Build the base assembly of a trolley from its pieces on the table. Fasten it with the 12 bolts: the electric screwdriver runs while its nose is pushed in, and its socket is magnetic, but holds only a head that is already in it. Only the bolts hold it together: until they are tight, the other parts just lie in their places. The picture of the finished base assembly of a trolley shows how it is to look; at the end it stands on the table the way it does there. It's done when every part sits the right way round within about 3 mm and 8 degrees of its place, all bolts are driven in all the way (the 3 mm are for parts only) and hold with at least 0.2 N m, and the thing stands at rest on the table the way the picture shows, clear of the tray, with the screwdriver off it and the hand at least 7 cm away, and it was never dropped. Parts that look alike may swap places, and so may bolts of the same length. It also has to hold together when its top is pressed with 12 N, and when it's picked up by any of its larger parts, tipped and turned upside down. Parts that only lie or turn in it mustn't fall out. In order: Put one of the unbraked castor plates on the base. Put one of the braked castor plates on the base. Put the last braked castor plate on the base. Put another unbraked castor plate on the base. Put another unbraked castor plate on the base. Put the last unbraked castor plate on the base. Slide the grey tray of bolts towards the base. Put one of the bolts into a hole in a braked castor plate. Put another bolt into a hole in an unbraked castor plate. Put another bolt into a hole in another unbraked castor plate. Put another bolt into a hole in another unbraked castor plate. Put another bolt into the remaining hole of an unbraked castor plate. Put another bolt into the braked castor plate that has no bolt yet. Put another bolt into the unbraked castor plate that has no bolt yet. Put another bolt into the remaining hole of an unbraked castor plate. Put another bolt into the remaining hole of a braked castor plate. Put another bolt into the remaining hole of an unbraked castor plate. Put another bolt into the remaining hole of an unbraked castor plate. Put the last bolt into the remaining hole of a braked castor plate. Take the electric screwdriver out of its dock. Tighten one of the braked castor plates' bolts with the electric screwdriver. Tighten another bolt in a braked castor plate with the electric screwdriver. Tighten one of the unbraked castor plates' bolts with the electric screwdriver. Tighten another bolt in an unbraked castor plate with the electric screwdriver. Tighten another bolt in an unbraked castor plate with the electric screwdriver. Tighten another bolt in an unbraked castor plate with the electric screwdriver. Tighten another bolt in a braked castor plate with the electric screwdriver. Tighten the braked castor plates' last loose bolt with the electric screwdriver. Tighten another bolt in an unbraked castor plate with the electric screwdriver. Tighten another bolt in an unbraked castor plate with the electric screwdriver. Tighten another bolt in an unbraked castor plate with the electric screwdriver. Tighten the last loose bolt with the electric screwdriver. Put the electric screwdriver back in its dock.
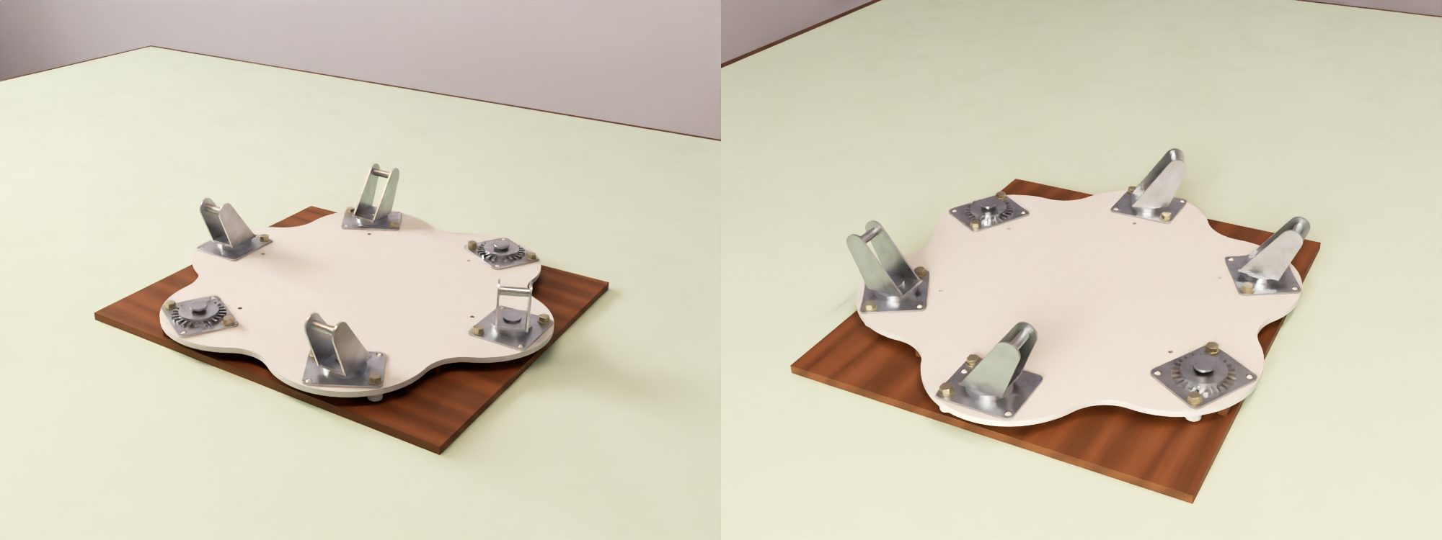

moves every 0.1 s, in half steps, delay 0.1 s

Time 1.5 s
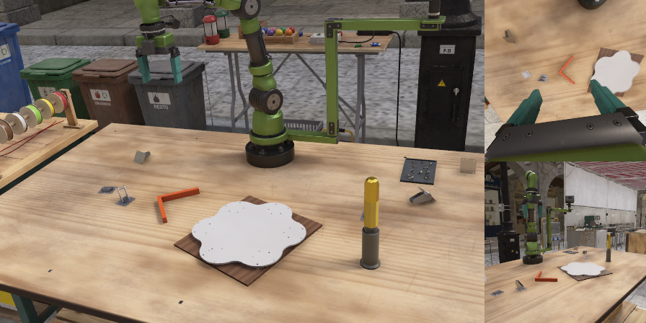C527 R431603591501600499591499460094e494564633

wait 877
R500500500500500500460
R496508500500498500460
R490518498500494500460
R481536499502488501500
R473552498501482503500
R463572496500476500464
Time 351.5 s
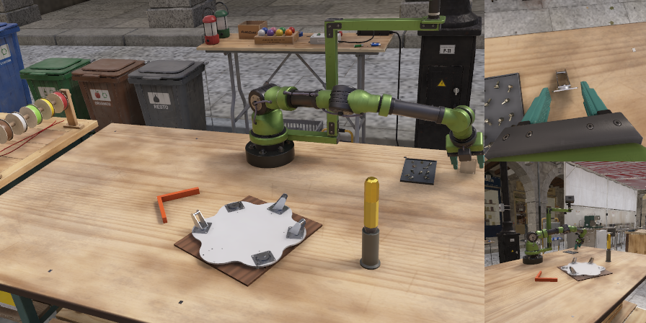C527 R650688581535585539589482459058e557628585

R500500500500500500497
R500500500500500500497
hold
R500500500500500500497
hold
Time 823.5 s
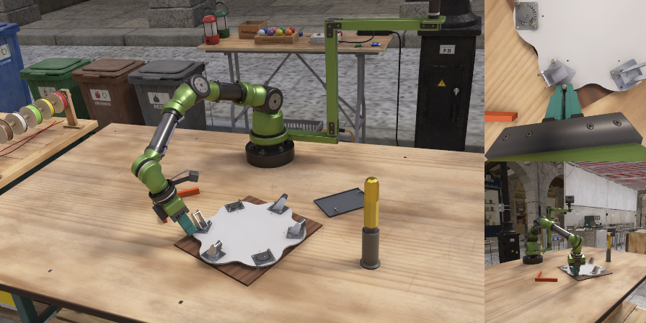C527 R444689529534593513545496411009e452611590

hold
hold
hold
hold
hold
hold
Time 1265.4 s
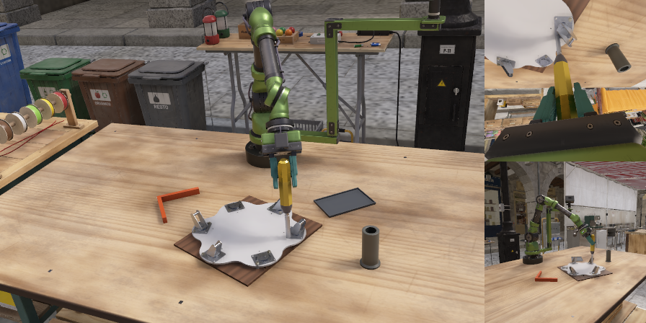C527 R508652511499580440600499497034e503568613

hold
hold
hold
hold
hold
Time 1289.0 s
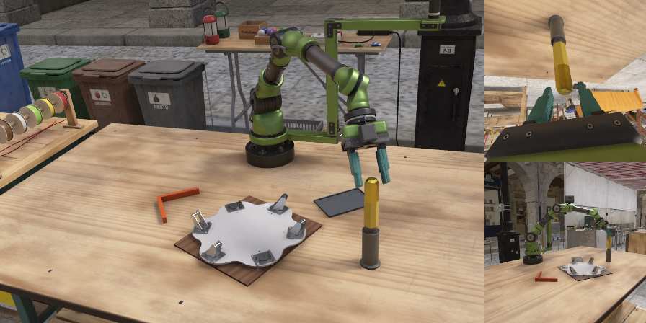C527 R554635484506580440600498507048e520584590

R500450500
R501468498
R501484498
hold
hold
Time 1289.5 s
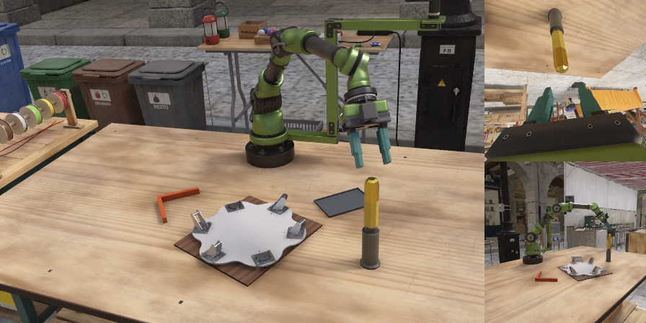C527 R554627484506580440600498507048e520584590

hold
hold
hold
hold
hold
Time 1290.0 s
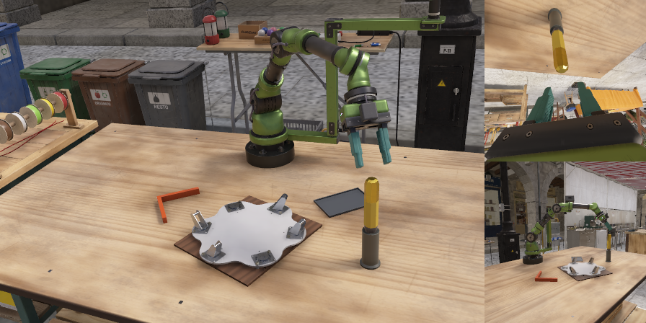C527 R554627484506580440600498507048e520584590

hold
hold
hold
hold
hold
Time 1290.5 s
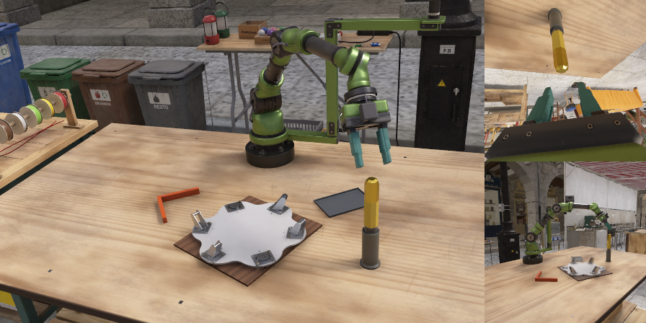C527 R554627484506580440600498507048e520584590

done
